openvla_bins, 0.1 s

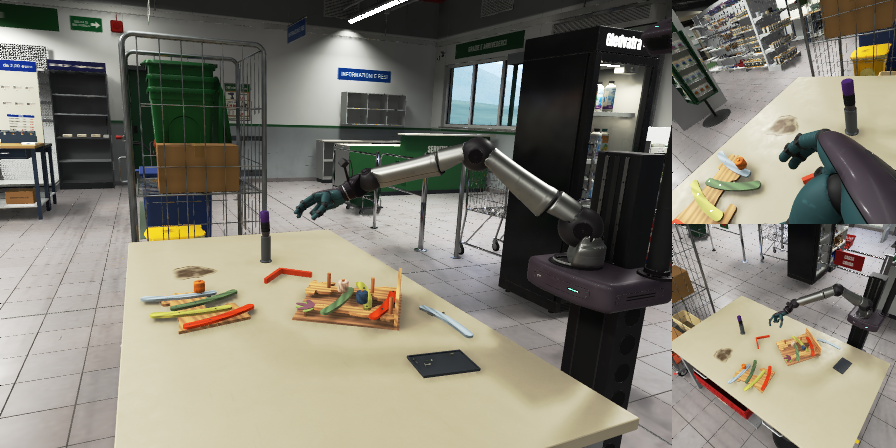R -96 -31 1522, -61 69 -40, -66 -15 74, 70, tips 15 4 124, 24 89 125, 6 89 126, -10 40 66, -21 39 60. Base. Camera 573, 3 -98 -22

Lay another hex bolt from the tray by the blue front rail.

128 128 128 128 128 128 187 128 128 128 128 128 128 128 128 128 128 128 128 128 128 128 128 133 128
